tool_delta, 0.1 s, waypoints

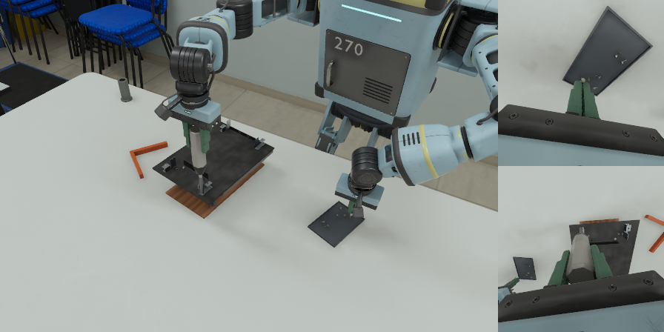R -110 553 690, 0 100 0, -88 0 48, 33. L 314 764 676, 11 97 21, -88 0 48, 2. Base. Camera 826, 2 67 74, 100 -3 0

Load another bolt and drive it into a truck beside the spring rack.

R499500498500500501468 L500500501500500500499 B500500500
